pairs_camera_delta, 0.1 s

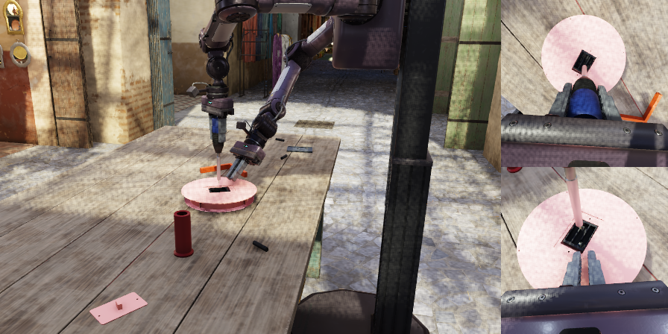R -60 30 1417, -53 80 -29, -70 -22 68, 10. L -99 -92 1330, -1 95 30, -59 -24 77, 37. Base. Camera 1273, 1 -96 -30

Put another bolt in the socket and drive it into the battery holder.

R: position x=-3 y=+4 z=-1 rotation rx=+1.0 ry=+0.4 rz=-1.1 grip=+1 | L: position x=-15 y=+9 z=-10 rotation rx=+0.1 ry=-2.8 rz=-1.0 grip=-37 | base forward=+0 left=+0 turn_left=+0.0
